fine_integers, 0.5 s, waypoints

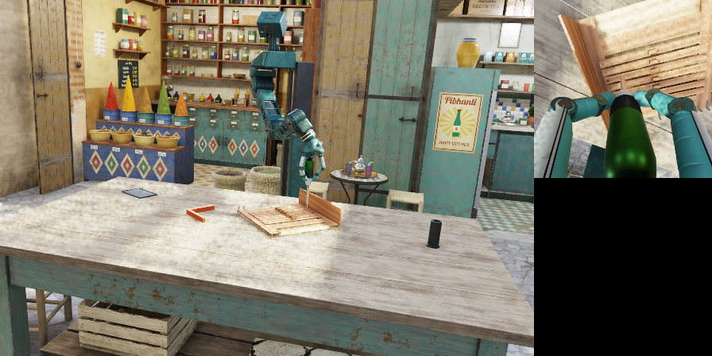R -36 578 184, 1 2 -100, 90 -44 0, 23, tips 0 -19 151, 18 11 151, -17 10 151. Base. Camera 468 2332 605, -18 -96 -23, -98 17 5
-3598,57796,18377,-26526,-16595,-293,2349,0,-1884,15079,1832,1058,15083,-1743,1007,15057,0,0,0

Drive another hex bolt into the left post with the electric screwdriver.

-8458,57074,15698,-26230,-17316,-558,869,100,293,13885,-2069,-243,12283,1956,-93,12659,0,-2,0
